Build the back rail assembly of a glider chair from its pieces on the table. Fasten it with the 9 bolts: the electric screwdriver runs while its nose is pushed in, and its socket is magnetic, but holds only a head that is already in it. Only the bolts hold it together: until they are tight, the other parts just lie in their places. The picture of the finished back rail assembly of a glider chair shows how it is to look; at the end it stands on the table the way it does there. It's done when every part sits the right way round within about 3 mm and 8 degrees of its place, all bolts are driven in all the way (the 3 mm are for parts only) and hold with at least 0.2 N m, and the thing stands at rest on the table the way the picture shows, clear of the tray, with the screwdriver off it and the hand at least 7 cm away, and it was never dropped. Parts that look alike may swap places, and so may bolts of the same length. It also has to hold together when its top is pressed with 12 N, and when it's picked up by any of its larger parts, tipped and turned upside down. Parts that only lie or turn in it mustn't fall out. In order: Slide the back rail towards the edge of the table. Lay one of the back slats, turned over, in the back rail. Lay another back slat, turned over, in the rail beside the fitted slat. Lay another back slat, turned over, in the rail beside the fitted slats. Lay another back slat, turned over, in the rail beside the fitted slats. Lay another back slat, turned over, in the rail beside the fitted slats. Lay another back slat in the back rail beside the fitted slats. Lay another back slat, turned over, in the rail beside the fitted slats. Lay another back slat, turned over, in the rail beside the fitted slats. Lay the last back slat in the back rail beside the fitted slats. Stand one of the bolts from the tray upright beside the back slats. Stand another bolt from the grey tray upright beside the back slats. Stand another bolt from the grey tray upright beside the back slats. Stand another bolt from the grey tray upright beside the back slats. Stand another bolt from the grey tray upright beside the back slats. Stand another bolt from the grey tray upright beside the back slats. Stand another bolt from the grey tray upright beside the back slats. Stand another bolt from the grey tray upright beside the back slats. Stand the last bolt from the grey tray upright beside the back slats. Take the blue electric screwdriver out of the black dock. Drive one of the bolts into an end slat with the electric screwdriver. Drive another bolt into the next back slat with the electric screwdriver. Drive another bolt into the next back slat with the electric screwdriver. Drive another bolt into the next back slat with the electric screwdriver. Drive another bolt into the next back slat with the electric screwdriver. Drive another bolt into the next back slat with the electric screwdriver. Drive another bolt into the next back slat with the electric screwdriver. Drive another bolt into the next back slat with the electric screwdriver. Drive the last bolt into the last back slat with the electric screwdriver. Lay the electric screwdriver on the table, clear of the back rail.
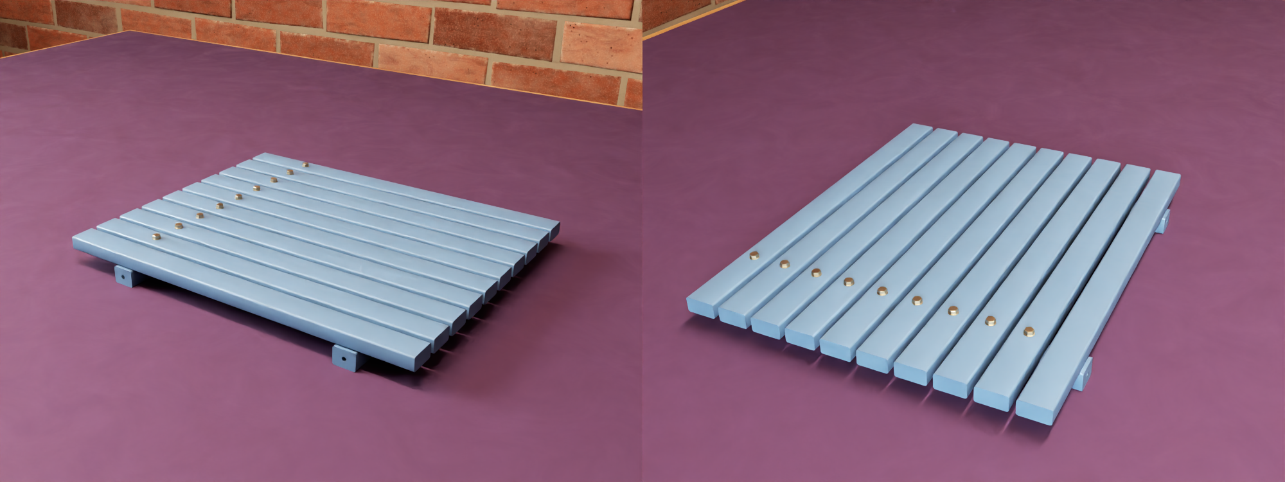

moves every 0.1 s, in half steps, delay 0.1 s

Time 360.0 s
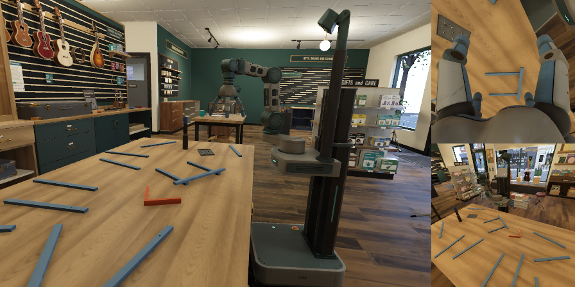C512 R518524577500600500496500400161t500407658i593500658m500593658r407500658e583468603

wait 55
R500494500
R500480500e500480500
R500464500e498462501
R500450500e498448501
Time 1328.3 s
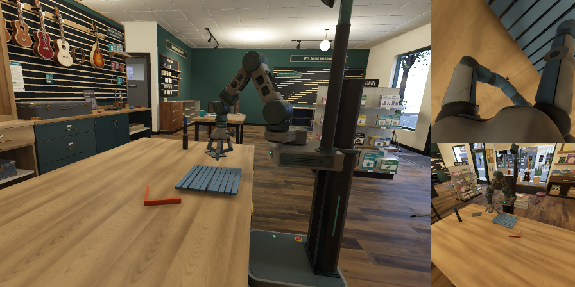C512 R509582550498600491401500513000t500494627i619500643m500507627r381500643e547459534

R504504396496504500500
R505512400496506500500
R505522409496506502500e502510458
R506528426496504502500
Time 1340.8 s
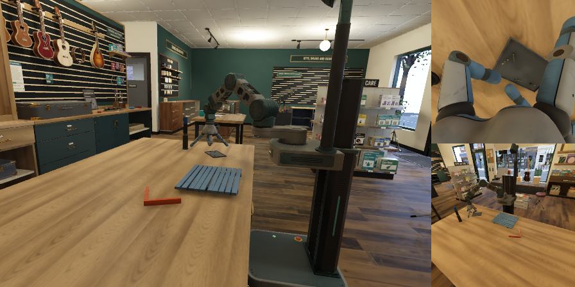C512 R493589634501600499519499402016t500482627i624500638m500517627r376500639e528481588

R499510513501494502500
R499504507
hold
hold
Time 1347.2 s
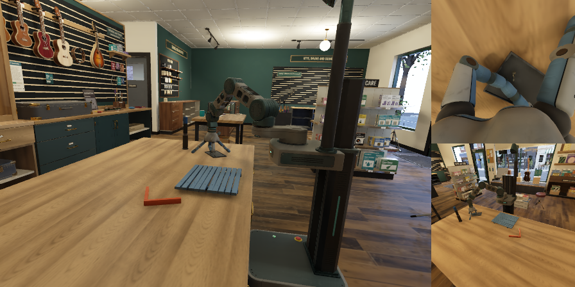C512 R497600634500600501523501403000t500493626i628500634m500507626r370500632e527486591

R501508497t500501500
R502500499i493500507m500499500
R502486499498502501500i493500507
R501472497i493500507r506500506
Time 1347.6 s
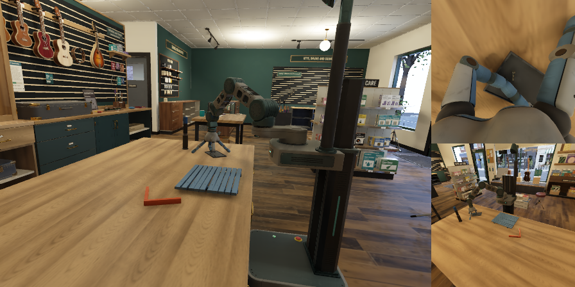C512 R497600634501600501523501403000t500494627i625500637m500507627r372500634e528485590

R502458490498506501500i493500506r506500506e512476477
R507450475498514501500t500500499i497500503r507500506
R512448456498524501500r506500505
R517450438497534499500m500500499
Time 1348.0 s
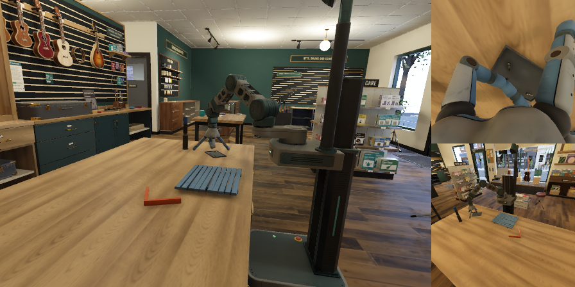C512 R499589629499600500512500401000t500493627i618500643m500507627r381500643e531478584

R522458423497542499500i501500499r504500503
R523470410496548500500t500501500
R524482403495552498500
R526492402495554498500m500499500
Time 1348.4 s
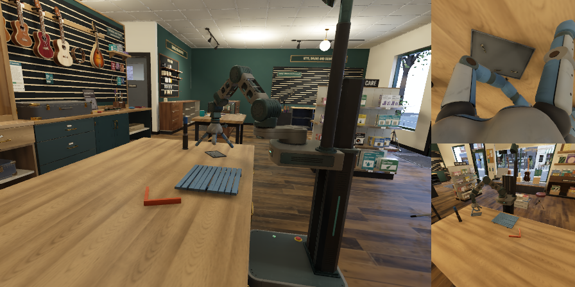C512 R503582613499600498482498402000t500494627i619500643m500507626r385500645e536468570

R529498399495554498500
R528502397495554498500
R528502397495554498500r499500500
R527502400494554496500
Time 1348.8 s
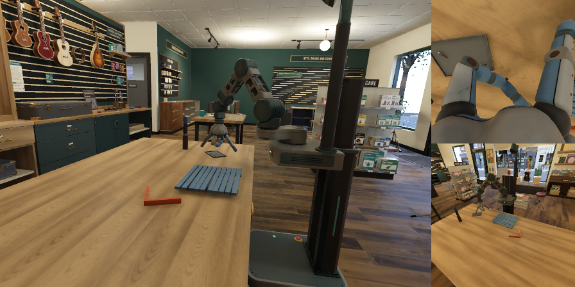C512 R509582591499600496445496417000t500494627i619500643m500507627r385500646e541462556

R527500400494554496500
R525500400494554496500r498500498e527486441
R526500402494554496500r497500497
R528498403494554496500
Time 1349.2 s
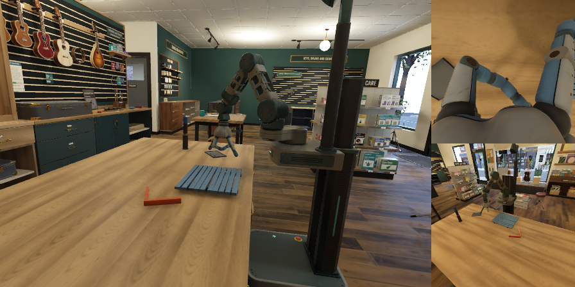C512 R515582570498600493416495446000t500494627i619500643m500507627r383500644e547459543

R528498401494554496500
R529502399493554494500
R525508400493554494500e529496444
R522514404496552495500
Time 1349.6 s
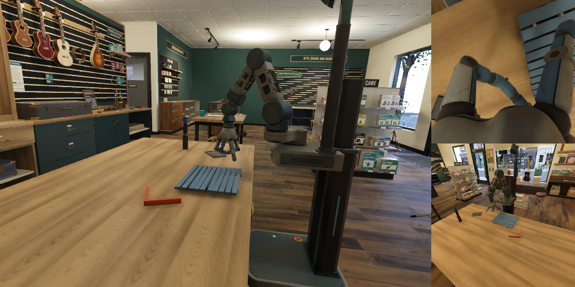C512 R521582548498599490401497484000t500494627i619500643m500507627r381500643e553456531

R522522414496544495500e518510460
R518530434496534495500
R511528454497524497500e501518487
R508522473497514499500
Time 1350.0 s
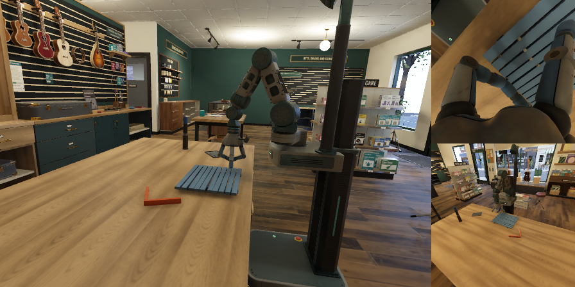C512 R525587532498599488401500514000t500494627i619500643m500507627r381500643e555459525

R504516490
hold
hold
R498500501
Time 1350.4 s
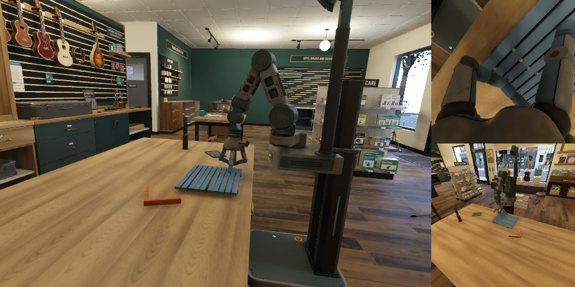C512 R526590529498599488402500518000t500494627i619500643m500507627r381500643e554460525

hold
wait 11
R501506502500502500500
R499510503
R499514503e493512503
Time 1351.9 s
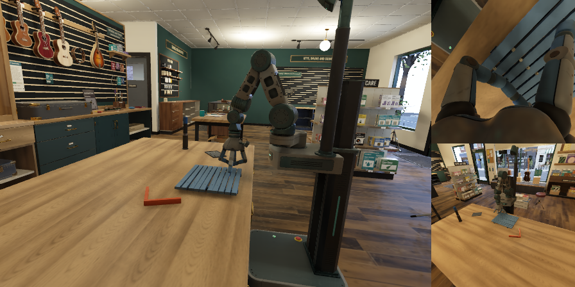C512 R525591529498599488402500519000t500494627i619500643m500507627r381500643e553460526

R499516503
R500512500
R498510501e501508497
hold
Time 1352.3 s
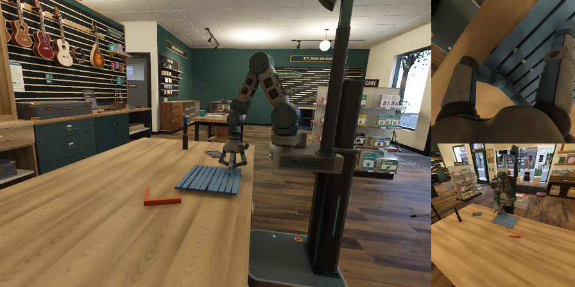C512 R525594530498599488402500519000t500494627i619500643m500507627r381500643e552463526

R502502499
hold
hold
hold
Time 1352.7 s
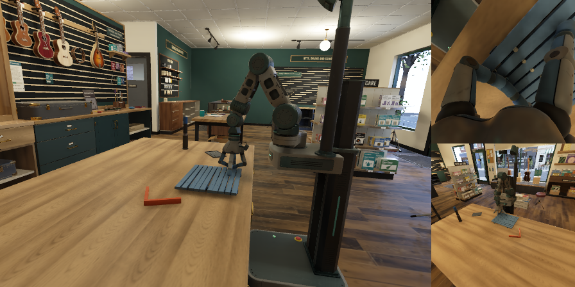C512 R525594530498599488402500519000t500494627i619500643m500507627r381500642e552463526

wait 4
Rr499500499
Rr501500500
Rt500499500m500501500r501500500
Rt500496500m500504500
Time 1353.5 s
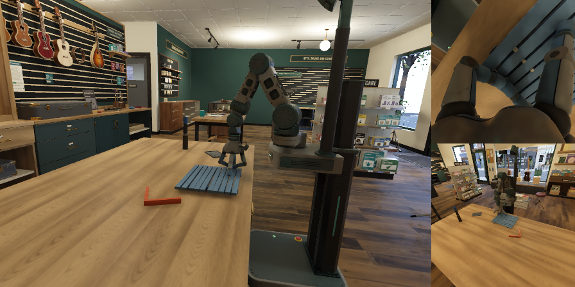C512 R525594530498599488402500519000t500494627i619500643m500507627r380500642e552463526

Rt500494500m500506500r501500502
Rm500504500r499500500
Rr501500501
Rm500501500r502500501
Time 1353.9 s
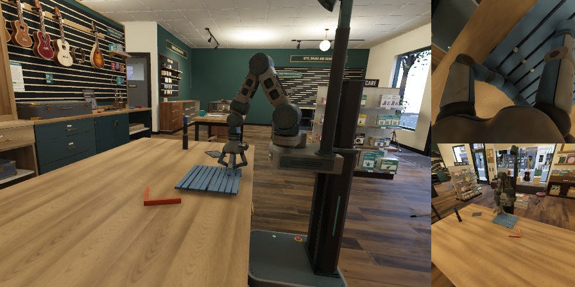C512 R525594530498599488402500519005t500488627i619500643m500512627r380500642e552463526

Rr501500501
Rr502500502
Rt500496500i502500499m500504500
Ri503500497r497500497
